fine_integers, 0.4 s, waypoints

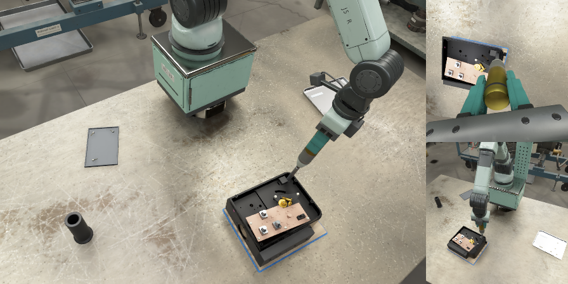R 459 13 247, -11 -9 -99, -27 96 -6, 33. Camera 662 -489 829, -46 40 -80, 57 82 8
45880,1263,24686,3993,-29923,1139,3318

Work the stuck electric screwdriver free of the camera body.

46173,1619,24602,3978,-29927,1276,65
